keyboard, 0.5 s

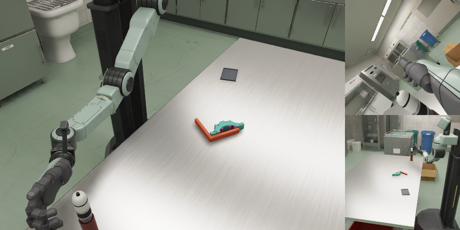R -235 576 385, 77 0 -64, -64 -3 -77, 0, tips 79 114 95, 30 97 125, 6 101 133, -17 95 127. Base. Camera 1542, -1 63 78, 100 1 0

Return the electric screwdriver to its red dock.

> a5 w1
